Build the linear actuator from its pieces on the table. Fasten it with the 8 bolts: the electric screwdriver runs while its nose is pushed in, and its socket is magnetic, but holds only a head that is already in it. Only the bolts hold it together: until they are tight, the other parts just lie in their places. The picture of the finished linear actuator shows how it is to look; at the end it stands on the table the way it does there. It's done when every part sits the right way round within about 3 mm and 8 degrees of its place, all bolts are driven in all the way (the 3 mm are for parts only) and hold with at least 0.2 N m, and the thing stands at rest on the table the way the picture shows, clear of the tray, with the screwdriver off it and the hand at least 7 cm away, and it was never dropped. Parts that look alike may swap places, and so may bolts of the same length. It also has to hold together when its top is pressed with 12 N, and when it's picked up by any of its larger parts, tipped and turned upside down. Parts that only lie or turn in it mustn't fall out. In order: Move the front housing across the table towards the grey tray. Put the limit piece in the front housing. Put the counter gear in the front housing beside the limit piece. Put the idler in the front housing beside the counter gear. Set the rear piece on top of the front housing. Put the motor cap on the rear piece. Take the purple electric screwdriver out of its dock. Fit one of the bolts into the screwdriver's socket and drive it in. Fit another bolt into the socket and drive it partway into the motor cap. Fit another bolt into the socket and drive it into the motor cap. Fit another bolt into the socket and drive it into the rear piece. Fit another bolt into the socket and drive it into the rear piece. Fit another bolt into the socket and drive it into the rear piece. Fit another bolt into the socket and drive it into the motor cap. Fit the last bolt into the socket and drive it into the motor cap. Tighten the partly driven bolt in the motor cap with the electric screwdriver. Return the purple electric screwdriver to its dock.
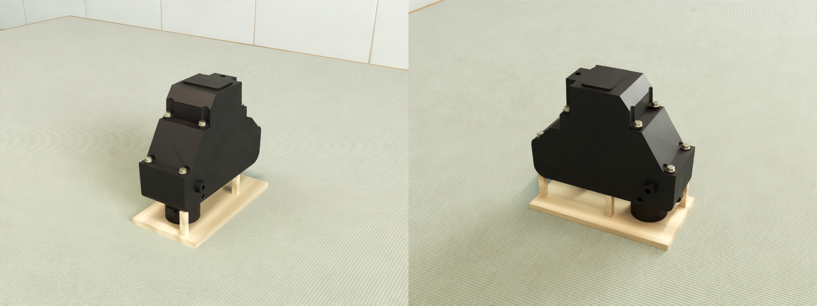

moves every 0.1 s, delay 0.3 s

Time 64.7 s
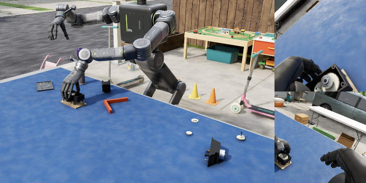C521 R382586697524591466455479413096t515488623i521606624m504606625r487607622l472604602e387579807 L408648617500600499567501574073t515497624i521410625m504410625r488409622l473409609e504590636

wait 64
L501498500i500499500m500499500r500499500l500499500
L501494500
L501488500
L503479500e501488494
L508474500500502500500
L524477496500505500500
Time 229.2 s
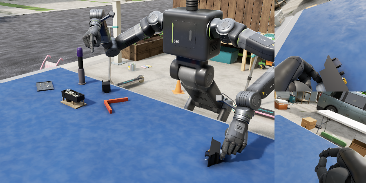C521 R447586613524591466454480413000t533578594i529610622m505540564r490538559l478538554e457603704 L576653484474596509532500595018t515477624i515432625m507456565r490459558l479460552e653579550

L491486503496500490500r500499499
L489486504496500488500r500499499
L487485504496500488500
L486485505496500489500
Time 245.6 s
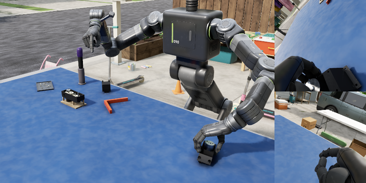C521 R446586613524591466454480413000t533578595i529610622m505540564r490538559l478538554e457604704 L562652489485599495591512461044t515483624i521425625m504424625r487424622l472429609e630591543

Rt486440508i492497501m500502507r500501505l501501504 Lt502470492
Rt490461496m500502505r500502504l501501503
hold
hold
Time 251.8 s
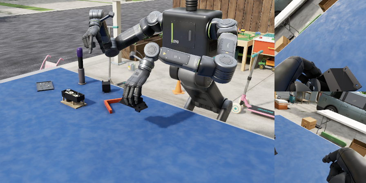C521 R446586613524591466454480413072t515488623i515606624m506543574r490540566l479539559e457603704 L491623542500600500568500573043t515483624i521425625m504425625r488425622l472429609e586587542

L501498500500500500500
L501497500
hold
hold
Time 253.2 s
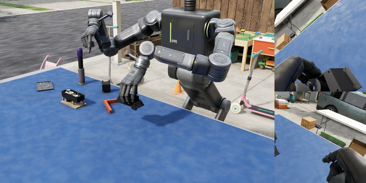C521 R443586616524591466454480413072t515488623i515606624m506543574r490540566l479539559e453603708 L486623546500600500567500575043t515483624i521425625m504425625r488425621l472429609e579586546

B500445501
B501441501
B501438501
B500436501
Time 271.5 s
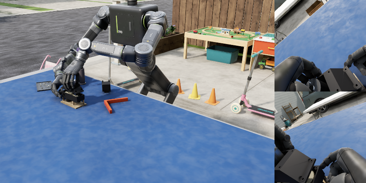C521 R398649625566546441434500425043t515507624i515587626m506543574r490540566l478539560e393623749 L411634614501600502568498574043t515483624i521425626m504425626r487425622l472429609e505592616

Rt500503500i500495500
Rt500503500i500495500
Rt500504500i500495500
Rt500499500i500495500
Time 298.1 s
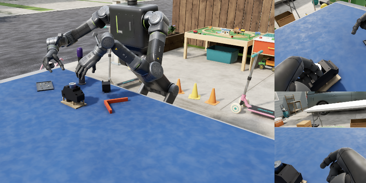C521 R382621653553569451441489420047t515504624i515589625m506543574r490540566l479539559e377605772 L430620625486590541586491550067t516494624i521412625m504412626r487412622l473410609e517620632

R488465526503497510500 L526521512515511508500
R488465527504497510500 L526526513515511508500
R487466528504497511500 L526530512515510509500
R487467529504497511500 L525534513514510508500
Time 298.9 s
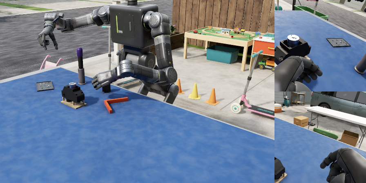C521 R370595675533587462451481415047t515504624i515589625m506543574r490540566l479539559e371584788 L450638637484562577598498521067t516494624i521412625m504412626r487412622l473410609e539632647

R497489509502499503500 L499510516
R498493505501499502500 L499505510500500500500
R499497502 L500502503
hold
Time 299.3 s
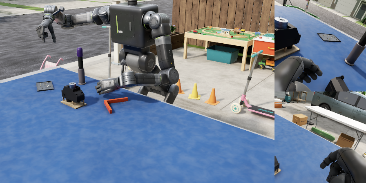C521 R367587682525590465454480413047t515504624i515589625m506543574r490540566l479539559e372578793 L453647645486556582599501516067t516494624i521412625m504412626r487412622l473410609e542636655

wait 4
Lt499504501i501495501m500498500r500506499l500501501
Lt499510501i502489501m501492501r500524492l501515502
Lt500515499i502488500m502486500r502544470l505540492
Lt500513497i502489498m502485499r503539456l507550466
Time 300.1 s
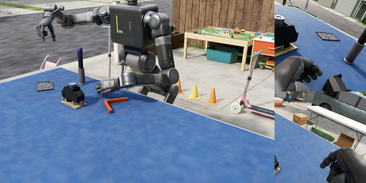C521 R366586683525591466455480413047t515504624i515589625m506543574r490540566l479539559e372577793 L452648647486556582599501516067t516494624i521412625m504412626r487412622l473410609e543636657

Lt500508498i501493498m501489499r502520457l504531452
Lt500504499l500508464
Ll500498485
Li500499500r500500497l501500497
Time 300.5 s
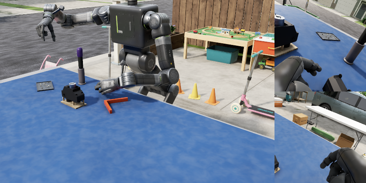C521 R366586683525591466455480413047t515504624i515589625m506543574r490540566l479539559e372577793 L452648647486556582599501516094t515508624i523399625m506399626r489456592l478453599e543636657

Lr500500498l501500498
hold
Ll500500498
Ll500500498
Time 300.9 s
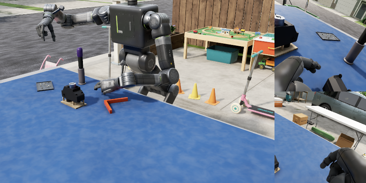C521 R366586683525591466455480413047t515504624i515589625m506543574r490540566l479539559e372577793 L452648647486556582599501516096t515512623i524394624m506393625r490460568l479461563e543636657

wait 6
Li500503501m500501500
L500500501t500494501i500509501m500506500
L500500503t500489501i500514501m500512500
L500500505t500488501i500512500m500512500
L500501506t500488500i500504500m500512500
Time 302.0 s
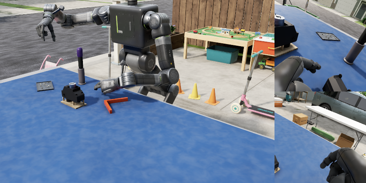C521 R366586683525591466455480413047t515504624i515589625m506543574r490540566l479539559e372577793 L452648647486556582599501516096t515512623i524396625m506394625r490460566l479461560e543636657

L499502507t500495500i500504500m500505500
L499502508t500495500i500504500m500505500
L499503509t500496500i500502500m500501500
L499505510t500491500i500503500m500504500r500500498l500499498
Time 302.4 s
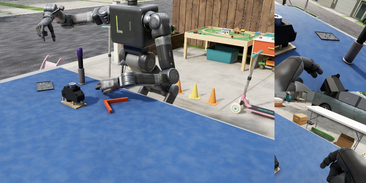C521 R366586683525591466455480413047t515504624i515589625m506543574r490540566l479539559e372577793 L452649649486556582599501516073t515497624i524409626m506409625r490460566l479461560e543637658

L498506510t501487500i500505500m500506499r500500497l501500497
L498505508t500502500i500501500m500501500r500500501l500500501
L500503505r500500502l500500502
Li500497500l500500502
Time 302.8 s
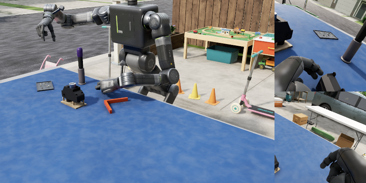C521 R366586683525591466455480413047t515504624i515589625m506543574r490540566l479539559e372577793 L451650652486556582599501516062t515490624i523413626m506413625r490460565l478461558e544638660

hold
Lt500499500i501500500m500501500
Lt500495500i500504500m500505500
hold
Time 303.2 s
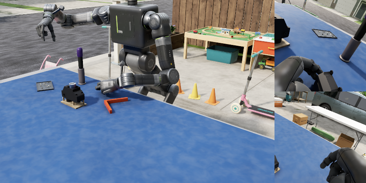C521 R367586683525591466455480413047t515504624i515589625m506543574r490540566l479539559e372577793 L451652654486556582599501516066t515493624i524413626m506413625r490460566l478461560e544638662

Lt500495500i500504500m500505500
Lt500496500i500505500m500505500
Lt500496500i500505500m500505500
Lt500496500i500505500m500505500
Lt500496500i500505500m500505500
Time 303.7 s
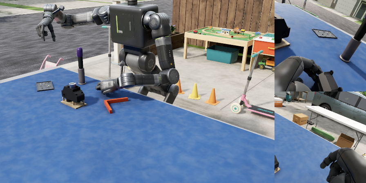C521 R366586683525591466455480413047t515504624i515589625m506543574r490540566l479539559e372577793 L451652654486556582599501516055t515488624i524417626m506419625r490460566l478461560e544638662

Lt500496500i500505500m500505500
Lt500501500i500505500m501500500
Lt500497499i500501499m500501499
Lt500492499i500502499m500503499r500500498l501500498
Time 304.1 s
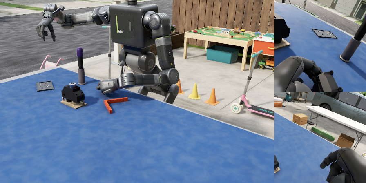C521 R366586683525591466455480413047t515504624i515589625m506543574r490540566l479539559e372577793 L451651654486556582599501516046t515485625i524423626m506424626r490460566l478461560e544638662

Lt501486498i499504499m500506498r500500497
Lt501488499l501500497
Lt501488499i499506500m500507499r500500497
Lr500500497l501500497
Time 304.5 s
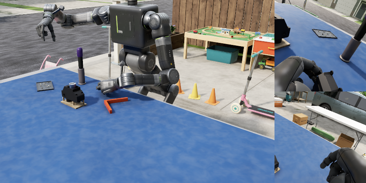C521 R366586683525591466455480413047t515504624i515589625m506543574r490540566l479539559e372577793 L451652654486556582599501516045t515484624i524424625m506424625r490460565l479461559e544638662

Lr500500497
Lr500500497l500500498
Lr500499497l500500498
Ll500499498
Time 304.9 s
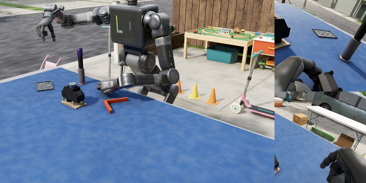C521 R366586683525591466455480413047t515504624i515589625m506543574r490540566l479539559e372577793 L451652654486556582599501516044t515483625i524425626m507425626r490460562l479461555e544638662

Lr500499498l500499498
Lr500499498
Ll500499499
Lr500499499l500499499
Ll500499499
Lr499499499l500499499
Li500506499r499499499
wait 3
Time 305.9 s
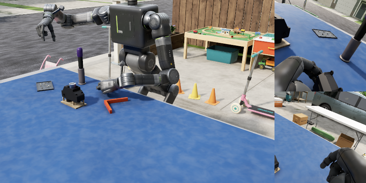C521 R366586683525591466455480413047t515504624i515589625m506543574r490540566l479539559e372577793 L451652654486556582599501516044t515484625i524425626m507425626r490457556l478458551e544638662

hold
hold
hold
hold
Lt501488498
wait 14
L500497500
L500493500
L500485499
L499477498499500499500
L495474495495498497500
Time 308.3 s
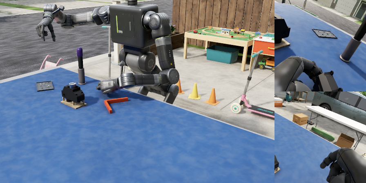C521 R366586683525591466455480413047t515504624i515589625m506543574r490540566l479539559e372577793 L451651654486556582599501516044t515484624i524425626m507425626r489457556l478458551e544638662

L490477491490496494500
L486481487486495492500e486494481
L484483485484494491500
L483485485483494491500
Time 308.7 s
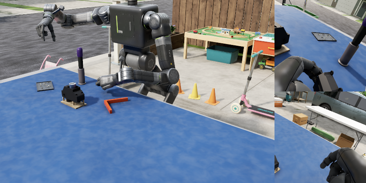C521 R367586683525591466455480413047t515504624i515589625m506543574r490540566l479539559e372577793 L450644654486559580598499517044t515484624i524425626m507425626r489457556l478458551e543637659

L484486485483494491500
L484487486484494491500
L484486485483493491500
L483486486483494491500
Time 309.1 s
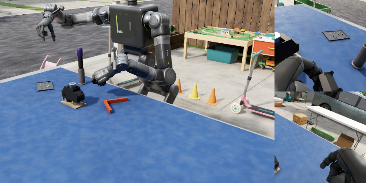C521 R366586683525591466455480413047t515504624i515589625m506543574r490540566l479539559e372577793 L444638648489575565596492526044t515484624i524425626m507425626r489457556l478458551e537634650

L483486485483494491500
L484487486484494491500
L484487486484494491500
L484487487483494491500
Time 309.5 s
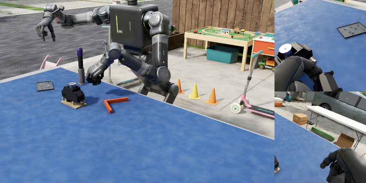C521 R366586683525591466455480413047t515504624i515589625m506543574r490540566l479539559e372577793 L437634641494589545592488536044t515484624i524425626m507425626r489457556l478458551e527629642

L483487486483494491500
L483487486483494491500
L483487486483494491500
L484488487483494491500
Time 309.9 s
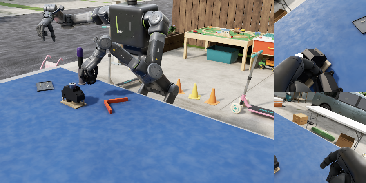C521 R366586683525591466455480413047t515504624i515589625m506543574r490540566l479539559e372577793 L431629634503597524587485547044t515484624i524425626m507425626r489457556l478458551e515623635

L484488487484494491500
L483488486484494491500
L483487486483494491500e472470491
Re500497502 L483487486483494491500e474465489
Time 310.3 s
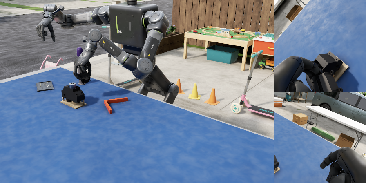C521 R366586683525591466455480413047t515504624i515589625m506543574r490540566l479539559e372577793 L424624628515599501581487557044t515484624i524425626m507425626r489457556l478458551e502614631

L484488485483494491500e475464491
L484490485483494491500
L484493485483494492500
L488502489487495493500
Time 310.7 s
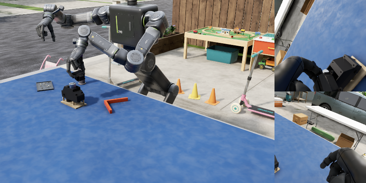C521 R366586683525591466455480413047t515504624i515589625m506543574r490540566l479539559e372577793 L417620621528594481574491567044t515484624i524425626m507425626r489457556l478458551e491603628

L493513494492497496500
L498518498496499498500e497503504
L501516500
L502508500
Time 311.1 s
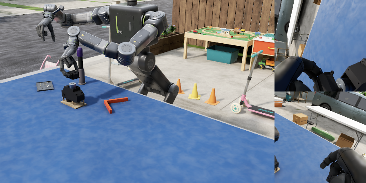C521 R366586683525591466455480413047t515504624i515589625m506543574r490540566l479539559e372577794 L411617615541584465568498574044t515484624i524425626m507425626r489457556l478458551e482594630

L501504500500500501500
Lm500506498
hold
hold
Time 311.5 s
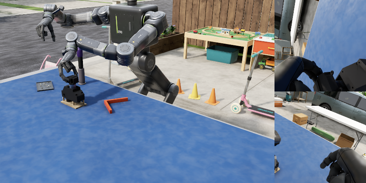C521 R366586683525591466455480413047t515504624i515589625m506543574r490540566l479539559e371577794 L411623614543582462567499574044t515484624i524425626m507425626r489457556l478458551e481595631

hold
hold
hold
Lt502488498
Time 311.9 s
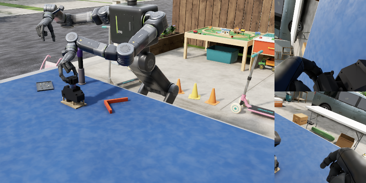C521 R366586683525591466455480413047t515504624i515589625m506543574r490540566l479539559e372577794 L411624614543582462567500574044t515484624i524425626m507425625r489457556l478458551e481596631

hold
hold
Lt500488498
hold
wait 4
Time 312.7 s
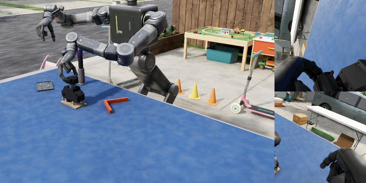C521 R366586683525591466455480413047t515504624i515589625m506543574r490540566l479539559e372577794 L411624614543582462567500574044t516484624i524425626m507425625r489457556l478458551e481596631

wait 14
Lt500488499
hold
hold
hold
Lt500488498
hold
hold
hold
hold
hold
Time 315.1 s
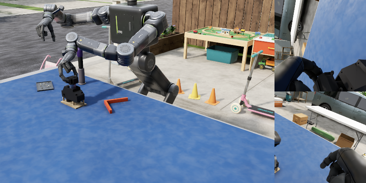C521 R366586683525591466455480413047t515504624i515589625m506543574r490540566l479539559e372577794 L411624614543582462567500574044t515484624i524425626m507425625r489457556l478458551e481596631

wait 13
Lt501488499
hold
hold
Lt501488498
hold
hold
hold
hold
hold
hold
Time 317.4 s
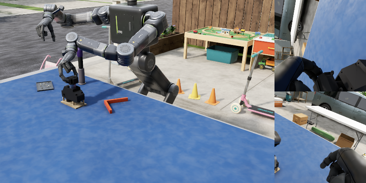C521 R366586683525591466455480413047t515504624i515589625m506543574r490540566l479539559e372577794 L411624614543582462567500574044t515484624i524425626m507425625r489457556l478458551e481596631

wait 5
L502501500
L502503500500499500500
L502506499
L501507500
L501507500
L502506500
L501505500
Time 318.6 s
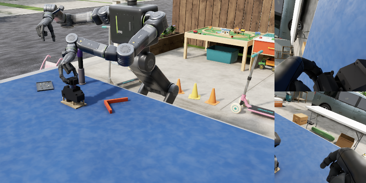C521 R366586683525591466455480413047t515504624i515589625m506543574r490540566l479539559e372577794 L411626614543582462566499575044t515484624i524425626m507425625r489457556l478458551e481596631

L501504500
hold
L501500500
hold
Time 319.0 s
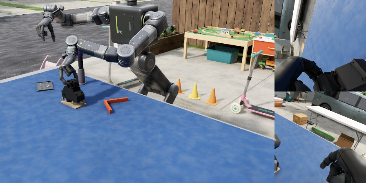C521 R366586683525591466455480413047t515504624i515589625m506543574r490540566l479539559e372577794 L411628614543582462566499575044t515484624i524425626m507425625r489457556l478458551e482598632

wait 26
Li499506499
hold
hold
hold
hold
hold
hold
Lt501489499i499505499m499505499
L502499500t501491499i499504499m499504499
L502500500t501492499m500503499
L502501500t500493499i500503499r500500501l501500501
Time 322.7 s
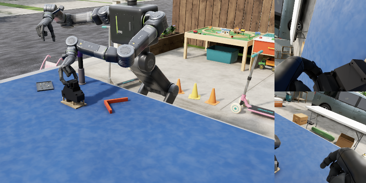C521 R366586683525591466455480413047t515504624i515589625m506543574r490540566l479539559e372577794 L411629614543582462566499575044t515484624i524425625m507425625r489457556l478458551e482598632

L502502500t500494500i500503500l501501501
Lm500502500r500500502l501501502
hold
L501499500t500495499i500502500r500501502
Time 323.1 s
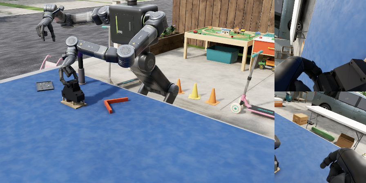C521 R366586683525591466455480413047t515504624i515589625m506543574r490540566l479539559e372577794 L411629614543582462566499575044t516484624i523425625m506425625r490457556l478458551e482598632

Ll500500501
hold
Lr500500501l500501501
hold
